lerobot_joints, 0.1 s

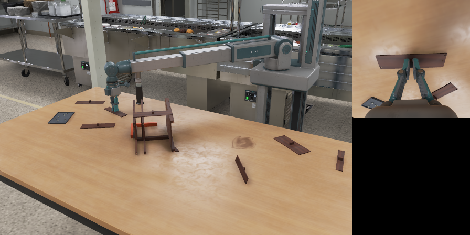R joints 41 88 270 272 1 -88 -29, 806 -657 22, 1 0 -100, 22 98 0, 7. Torso joints 555. Base. Camera 2146 646 763, -76 -51 -40, -54 84 -3
{"j1.pos": 41.2, "j2.pos": 88.0, "j3.pos": 269.7, "j4.pos": 272.5, "j5.pos": 0.6, "j6.pos": -87.9, "j7.pos": -28.6, "grip.pos": 7, "t1.pos": 555.0, "forward.pos": 0.0, "left.pos": 0.0, "turn_left.pos": 0.0}

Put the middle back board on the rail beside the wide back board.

{"j1.pos": 40.9, "j2.pos": 89.8, "j3.pos": 268.8, "j4.pos": 271.6, "j5.pos": 0.6, "j6.pos": -89.7, "j7.pos": -29.3, "grip.pos": 0, "t1.pos": 555.1, "forward.pos": 0.0, "left.pos": 0.0, "turn_left.pos": 0.0}
